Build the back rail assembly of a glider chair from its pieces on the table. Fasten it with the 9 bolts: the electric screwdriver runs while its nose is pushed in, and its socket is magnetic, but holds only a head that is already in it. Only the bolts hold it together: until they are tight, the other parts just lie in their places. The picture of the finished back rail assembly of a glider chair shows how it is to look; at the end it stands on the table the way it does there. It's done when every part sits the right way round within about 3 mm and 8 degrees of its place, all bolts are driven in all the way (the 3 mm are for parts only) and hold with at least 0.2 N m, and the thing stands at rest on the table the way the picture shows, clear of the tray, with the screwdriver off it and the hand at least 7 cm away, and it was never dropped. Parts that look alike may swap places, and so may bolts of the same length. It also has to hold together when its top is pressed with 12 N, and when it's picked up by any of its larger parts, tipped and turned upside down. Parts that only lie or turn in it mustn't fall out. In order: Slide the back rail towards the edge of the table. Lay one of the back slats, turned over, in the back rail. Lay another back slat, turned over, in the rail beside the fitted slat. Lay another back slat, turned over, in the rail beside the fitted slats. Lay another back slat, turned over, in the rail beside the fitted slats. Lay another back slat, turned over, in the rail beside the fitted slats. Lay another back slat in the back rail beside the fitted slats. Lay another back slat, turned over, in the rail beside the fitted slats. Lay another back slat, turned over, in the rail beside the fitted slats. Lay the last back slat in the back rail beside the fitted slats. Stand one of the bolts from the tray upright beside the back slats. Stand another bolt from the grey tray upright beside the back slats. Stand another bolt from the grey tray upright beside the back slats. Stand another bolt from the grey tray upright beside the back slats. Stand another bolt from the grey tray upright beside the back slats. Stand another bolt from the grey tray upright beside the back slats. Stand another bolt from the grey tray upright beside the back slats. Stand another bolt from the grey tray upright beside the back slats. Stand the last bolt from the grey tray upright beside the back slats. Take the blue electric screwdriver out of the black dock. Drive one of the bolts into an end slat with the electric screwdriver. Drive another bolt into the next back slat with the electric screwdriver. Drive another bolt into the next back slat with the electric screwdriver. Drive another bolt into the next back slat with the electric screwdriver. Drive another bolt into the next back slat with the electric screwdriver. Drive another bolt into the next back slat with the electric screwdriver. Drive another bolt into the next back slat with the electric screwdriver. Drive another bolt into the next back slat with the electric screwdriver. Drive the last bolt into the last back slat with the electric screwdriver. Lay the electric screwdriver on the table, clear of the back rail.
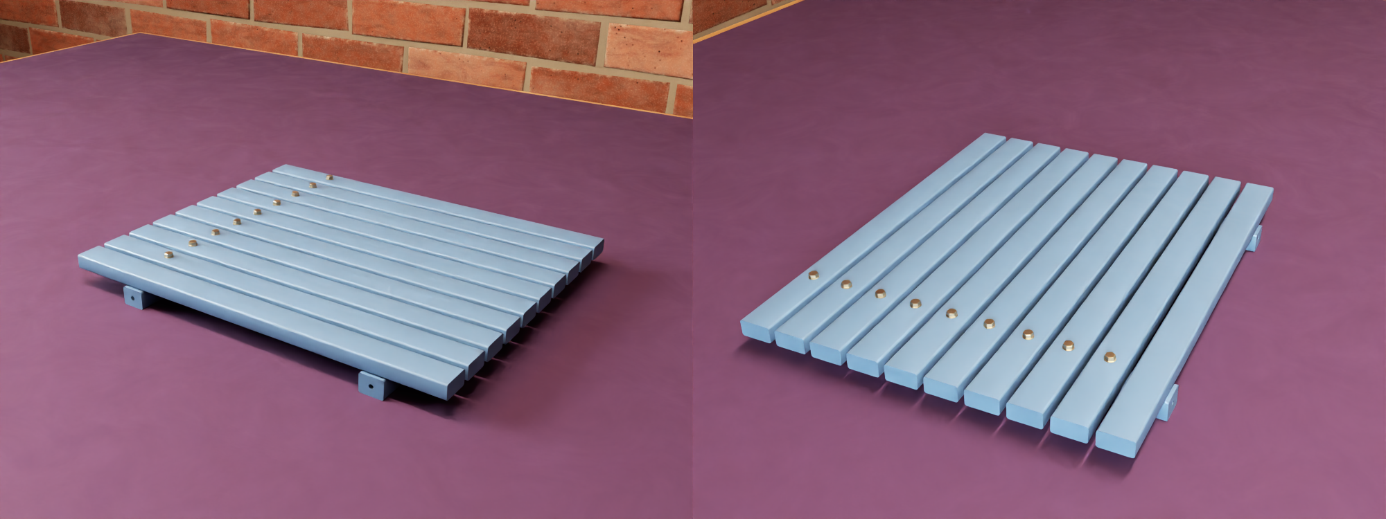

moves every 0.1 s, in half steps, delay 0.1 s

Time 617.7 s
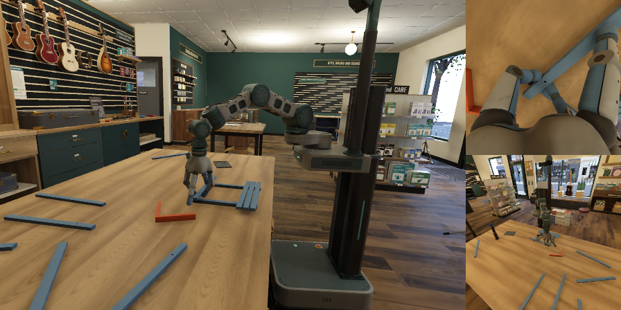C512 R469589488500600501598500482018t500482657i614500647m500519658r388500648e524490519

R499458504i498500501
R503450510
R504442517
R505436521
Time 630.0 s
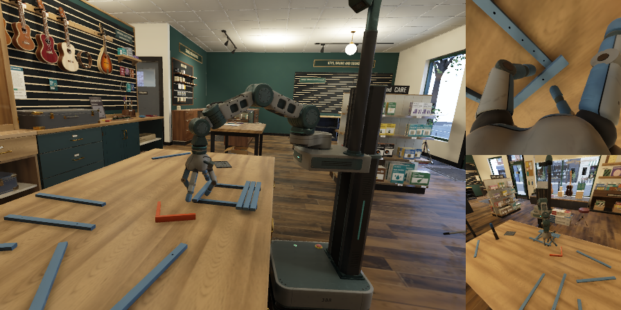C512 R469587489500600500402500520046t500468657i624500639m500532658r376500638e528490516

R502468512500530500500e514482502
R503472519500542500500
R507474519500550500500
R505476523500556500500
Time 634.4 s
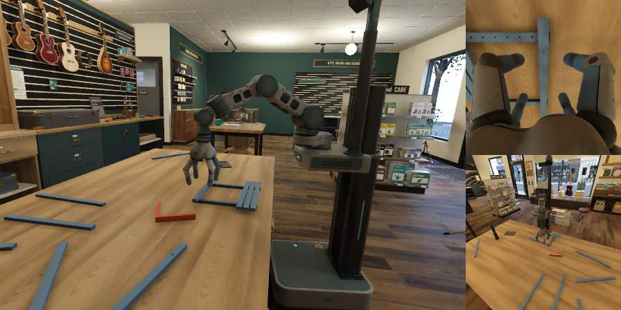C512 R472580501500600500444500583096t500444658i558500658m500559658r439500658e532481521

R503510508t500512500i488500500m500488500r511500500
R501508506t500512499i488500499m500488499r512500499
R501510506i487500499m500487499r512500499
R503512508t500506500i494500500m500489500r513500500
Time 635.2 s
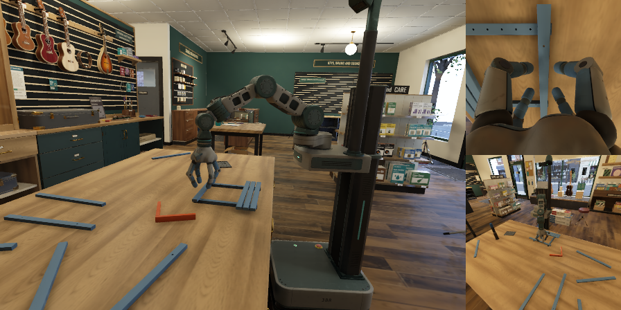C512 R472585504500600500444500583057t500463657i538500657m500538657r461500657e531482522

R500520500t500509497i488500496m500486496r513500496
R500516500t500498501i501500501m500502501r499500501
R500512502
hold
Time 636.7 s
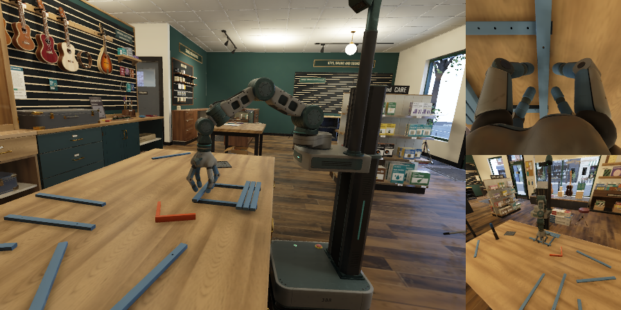C512 R472589504500600500444500583050t500466657i535500657m500534657r465500658e530484522

Rt500505500i496500500m500495500r505500500
Rt500505500i496500500m500495500r505500500
Rt500505500i496500500m500495500r505500500
Rt500505500i496500500m500495500r505500500
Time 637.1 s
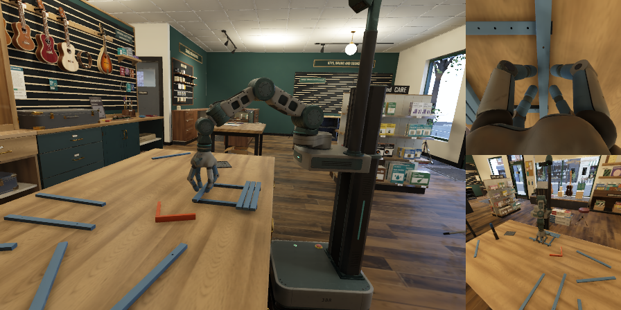C512 R472589504500600500444500583038t500472657i530500657m500529657r471500658e530484522

Rt500505500i496500500m500495500r505500500
Rt500502500i496500500m500499500r505500500
Rt500499500i496500501r501500500
Rt500501499i501500500m500498499r502500499
Rt500507498i493500497m500489496r510500496
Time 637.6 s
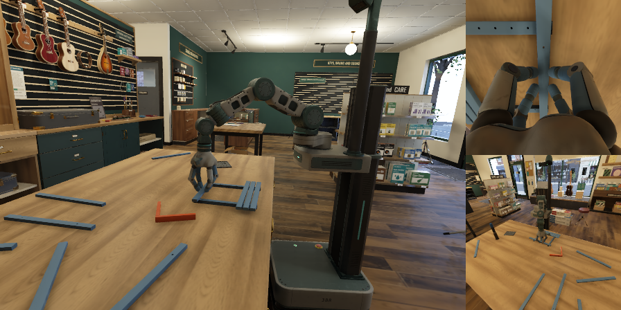C512 R472589504500600500444500583032t500475657i526500658m500526658r475500658e530484522

Rt500512495i485500492m500481492r518500492
Rt500513494i481500491m500479490r520500490
Rt500506497i491500496m500488495r511500495
Rt500506497i491500496m500489495r511500495
Rt500507497i490500495m500488494r512500494
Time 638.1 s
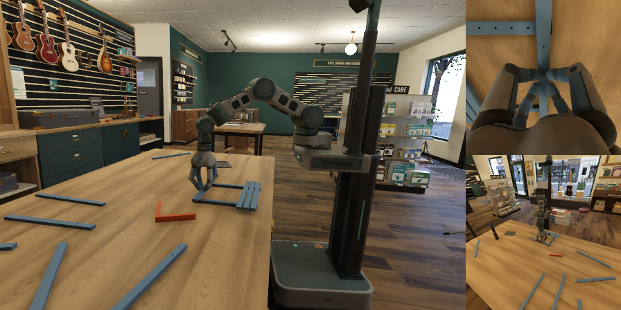C512 R472588504500600500444500583022t500480656i521500655m500521656r480500656e530484522

Ri489500495m500486494r513500494
Rt500508496i487500494m500485493r514500493
Rt500509495i486500493m500484492r515500492
Rt500510495m500483491r517500491
Ri484500492m500482491
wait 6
R500502500
R500498500
R500490500
R502480500
R508474497500500498500
R519474491501500496500
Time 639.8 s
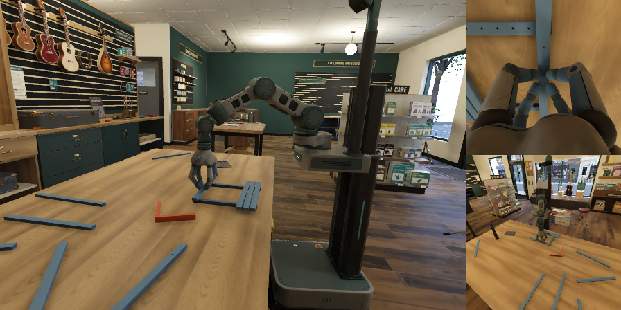C512 R473585504501600500444500583022t500480656i521500655m500521656r480500656e531482522

R535478479499500492500
R557484472496500487500
R569492467496500485500
R578498464496500483500
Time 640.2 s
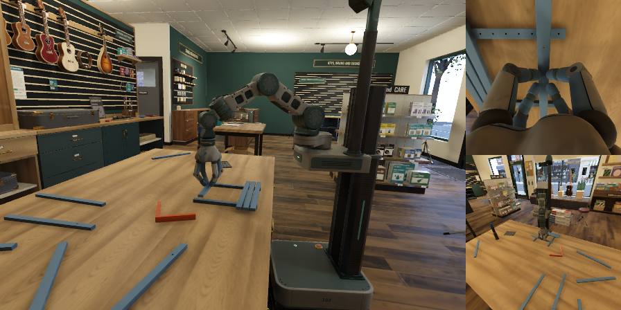C512 R484582498508600498444506583022t500480656i521500655m500521656r480500656e535478520

R574502464496500485500e525492483
R565504469496502487500
R550504477497502490500
R530504486497500492500
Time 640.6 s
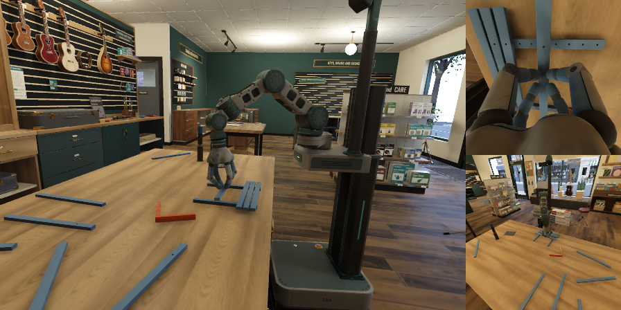C512 R497582492516599496445513583022t500480656i521500655m500521656r480500656e540476517

R515502494
hold
hold
hold
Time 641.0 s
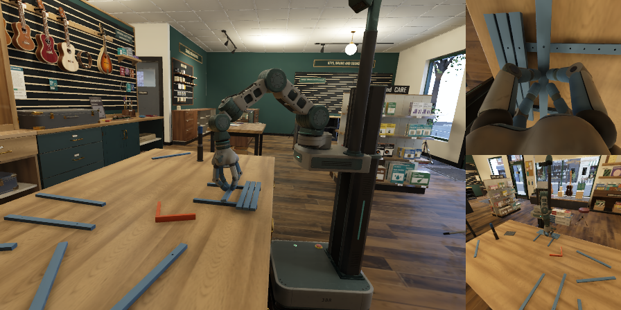C512 R500583491519598495445515582022t500480656i521500655m500521656r480500656e540476517

hold
hold
hold
hold
R500500500
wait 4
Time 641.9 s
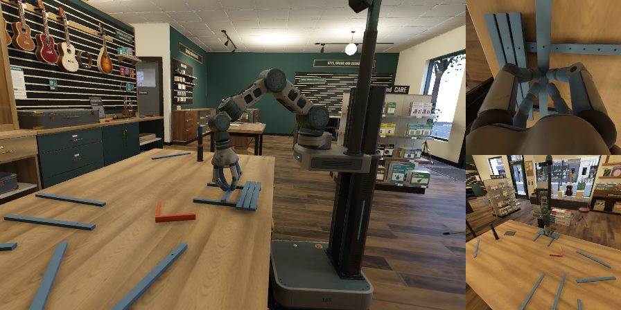C512 R500583491519598495445515582022t500480656i521500655m500521656r480500656e540476517

hold
R502500500
R506500501
R512502502502500500500
R520506503
R524508503502498500500
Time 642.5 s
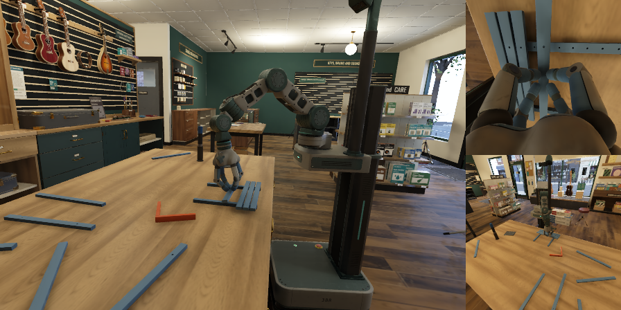C512 R503584491519598495445515582022t500480656i521500655m500521656r480500656e541475517

R522510503
R518510503
R512510500
R506508499
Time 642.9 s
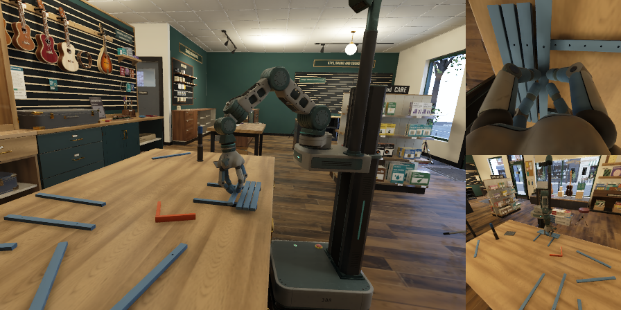C512 R506586491519598496445514582022t500480656i521500655m500521656r480500656e543474516

R502506498
R502504498
hold
R500500500
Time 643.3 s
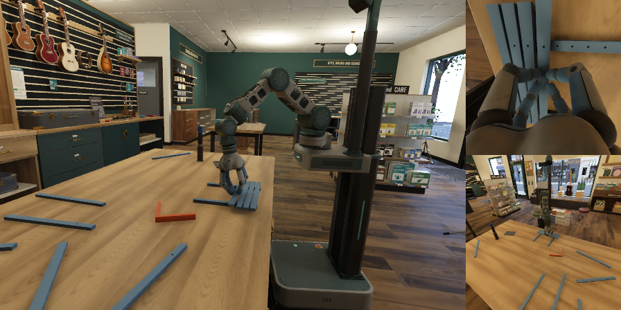C512 R507587491519598496445514582022t500480656i521500655m500521656r480500656e543475516

hold
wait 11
R500502502500500502500
R500506502
R502506502
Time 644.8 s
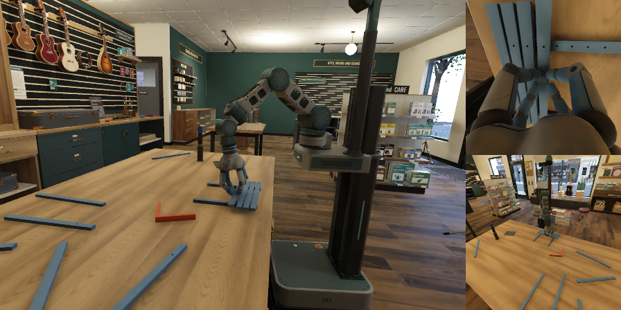C512 R507588491518598496445514582022t500480656i521500655m500521656r480500656e543475516

R504504501
hold
hold
hold
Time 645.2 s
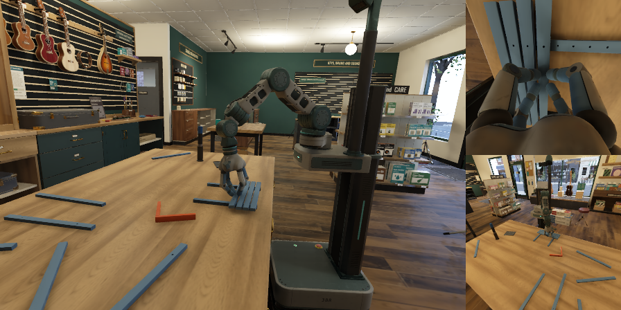C512 R507588491518598496445513582022t500480656i521500655m500521656r480500656e543475515

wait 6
R502500500
R502500500498502502500
hold
hold
hold
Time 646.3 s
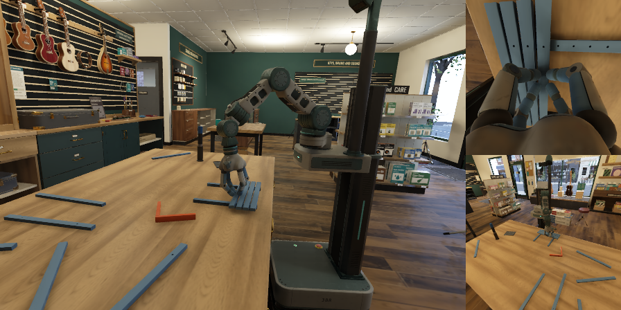C512 R507588491517598495445514582021t500480656i521500655m500520656r481500656e543474516

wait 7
R500500500500500498500
hold
R500500500500500498500
R500500500
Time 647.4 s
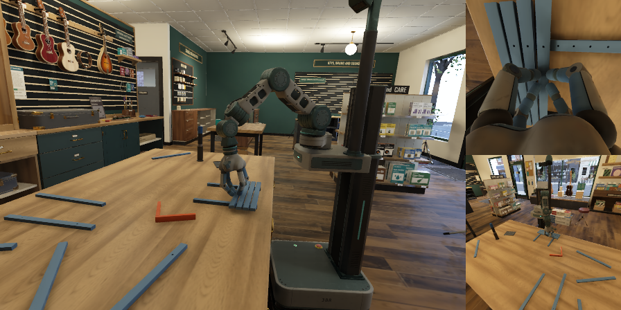C512 R507588491518598496445514582021t500480656i521500655m500520656r481500656e543475516

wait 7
Ri485500492m500483491
Rt500505497i490500495m500489494r510500494
Rt500496500i501500500m500501499r498500499
Rt500490502i509500502m500509501r490500501
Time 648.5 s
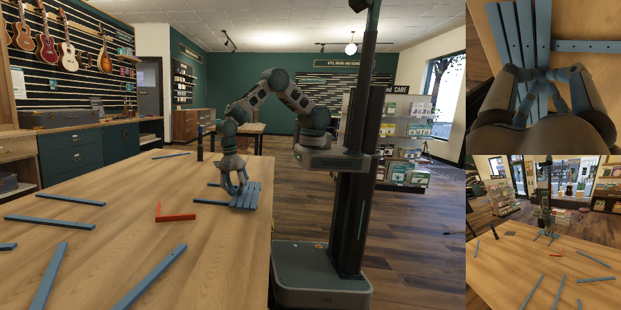C512 R507588491519598496445514582021t500480655i521500655m500520656r480500656e543475516

R500498502t500489503i510500503m500511502r488500503
Ri509500502r490500502
Ri504500501m500504501r496500501
Rr498500501
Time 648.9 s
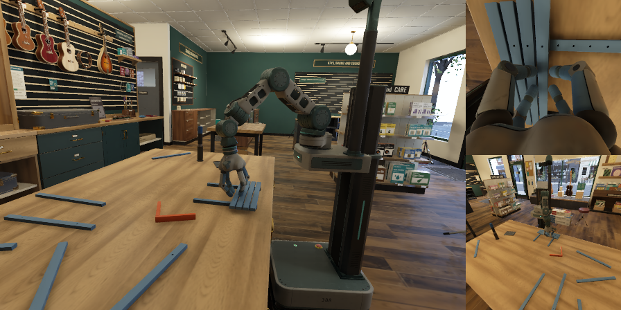C512 R507588491519598496445514582042t500469658i530500658m500530657r470500657e543475516

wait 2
Rr499500500
R500498500
R500494500
R500484498502500502500
R501476496501500504500t500497500i503500500m500503500r497500500
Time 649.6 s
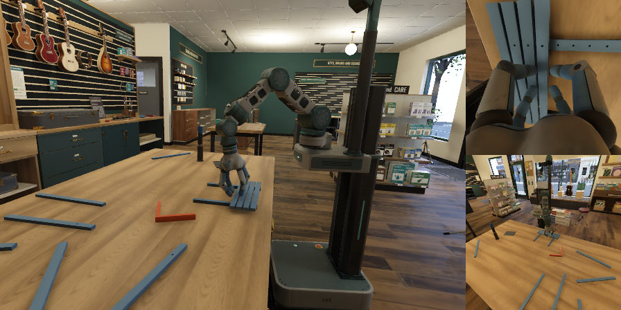C512 R507586491518598496445513583043t500469658i531500658m500530657r469500658e544474516

R501464492503500510500t500493500i507500500m500507500r494500500
R497452490504500517500
R500448486503498519500
R500454486505500519500
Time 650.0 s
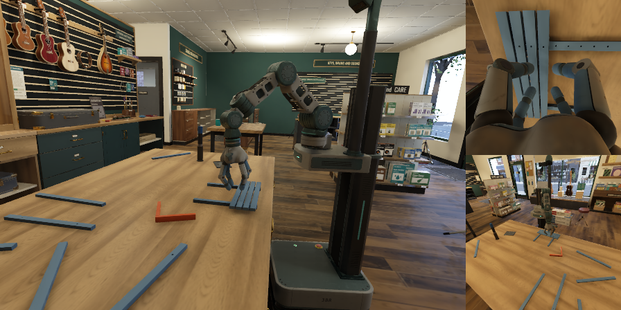C512 R507576489506600498444505582056t500462658i537500658m500537658r463500658e552467514

R499466490504500515500
R501478494503500508500
R500490498
hold
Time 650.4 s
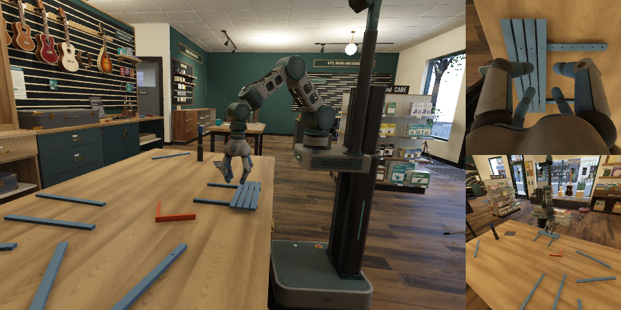C512 R507572487500600500444500583056t500462658i537500658m500537658r463500658e558463513

hold
hold
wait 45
R500496500
R500490500
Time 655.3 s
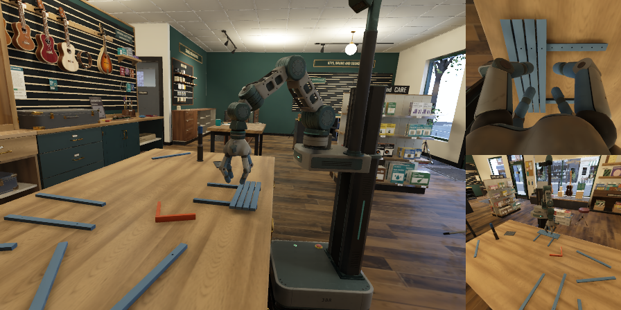C512 R507572487501600500444500583056t500462658i537500658m500537658r463500658e558463513

R501478504
R506468513
R520464529
R534466543
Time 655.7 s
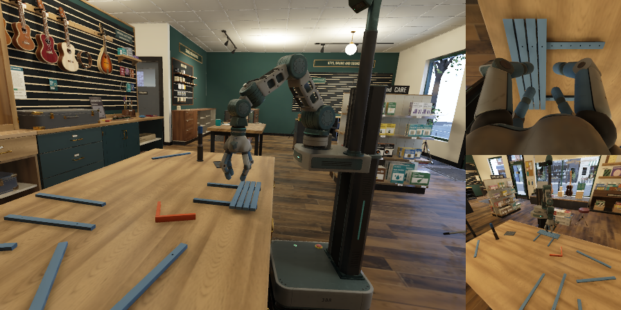C512 R508567489500600500444500583056t500462658i537500658m500537658r463500658e562459516

R548476561500502500500
R556488579
R562496588e560470533
R566498588502502500500
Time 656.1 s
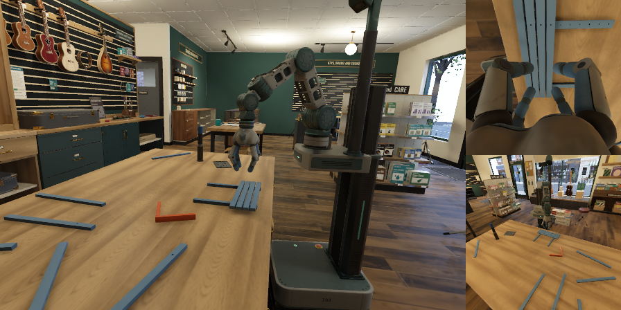C512 R518563504500600500445500583056t500462658i538500658m500537658r463500658e573452524

R567498586
R561500585502502498500
R554500576
R548500563
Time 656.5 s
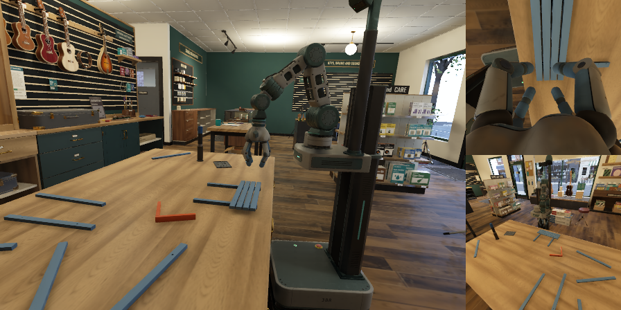C512 R532563522500600500446500584056t500462658i538500658m500537658r463500658e585447530

R534500545
R520500531
R510500516500502498500
hold
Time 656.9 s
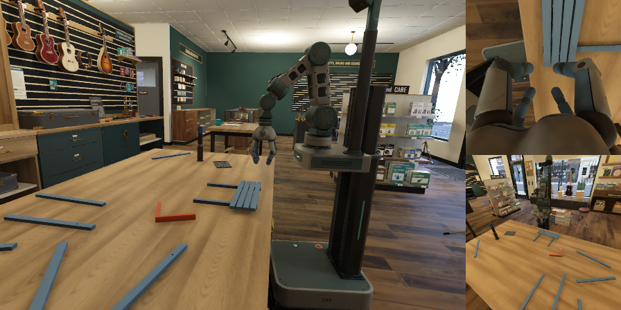C512 R538562530500600500446500584056t500462658i538500658m500537658r463500658e589446532

hold
R500500500
hold
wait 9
R500500502 B499500497
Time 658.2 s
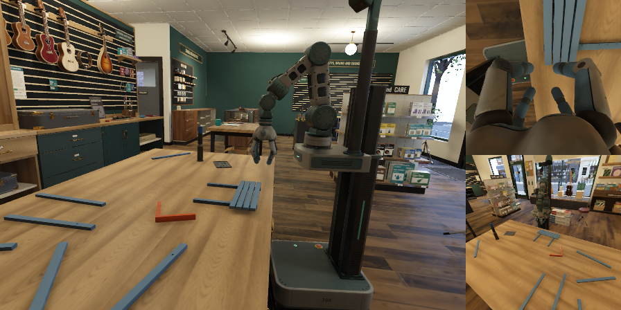C512 R539563531500600500446500584056t500462658i538500658m500537658r463500658e589446532

R497500506 B498500492
R496500512500504500500 B496500485
R494500517500506500500 B494500478
R494500519500506500500 B492500472
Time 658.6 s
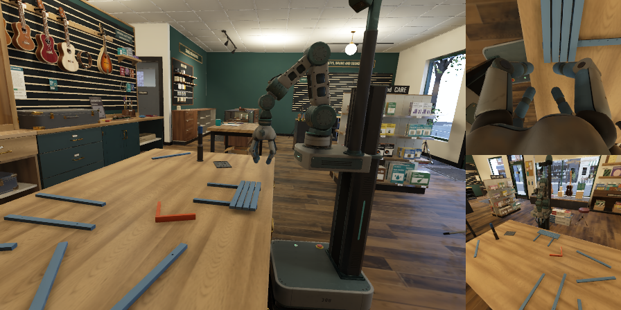C512 R538563535500600500450500587056t500462658i538500658m500537658r463500658e588446534

R494500520500506500500 B490500467
R495500518 B488500461
R495500518500504500500 B487501455
R496500518500506500500 B485501450
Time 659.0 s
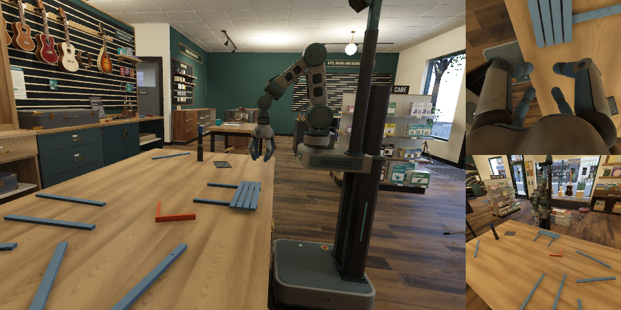C512 R539563549501600500463500593056t500462658i538500658m500537658r463500658e588446540

R496500518500506500500 B484501446
R499498516500504500500 B483501442
R500500516500504500500e500504498 B481501437
R498500516502504500500 B480501433
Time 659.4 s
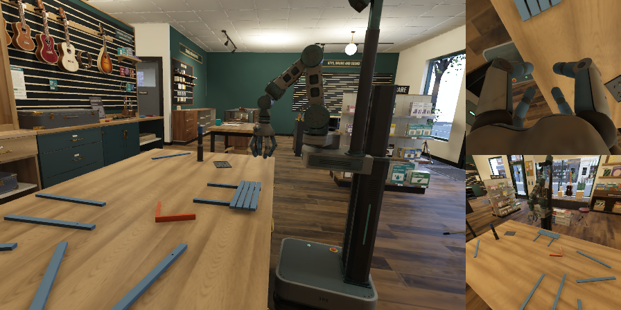C512 R543563568501600500484500599056t500462658i538500658m500537658r463500658e590447548

R502500512502504502500 B479501429
R500500515500504502500 B478502426
R502500514500504500500 B477502423
R504498509 B477502422
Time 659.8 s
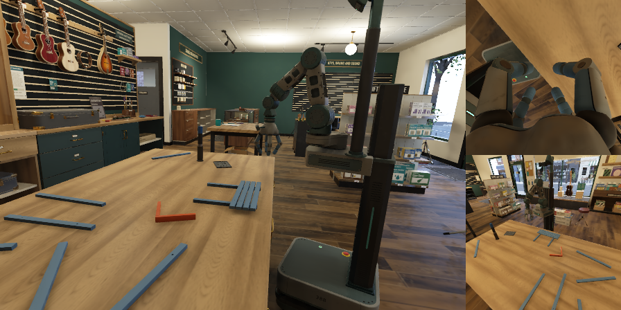C512 R555563589500600500510500600056t500462658i538500658m500537658r463500658e595447557

R502500505500502500500 B476502421
R501500506 B475502419
R503500505500502500500 B475502417
R503500505 B476502417
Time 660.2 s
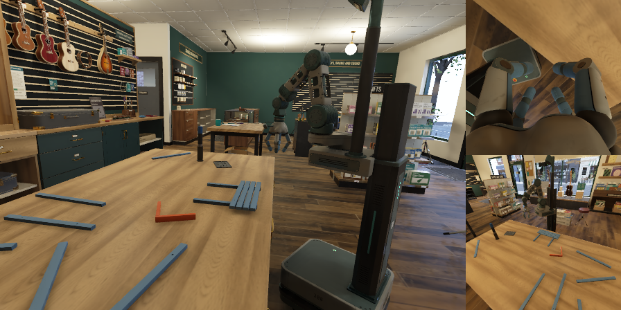C512 R573563606500600500535500594056t500462658i538500658m500537658r463500658e604447565

B476502417
B475502418
R499498499 B475502419
R497498497 B476502421
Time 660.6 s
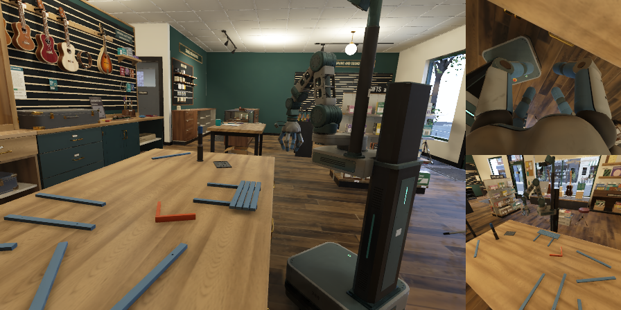C512 R595563618501600500558500581056t500462658i538500658m500537658r463500658e614447570

R497500498 B477502422
R495500497500498500500 B478502425
R494500494 B479502428
R492500494500498500500 B479502431
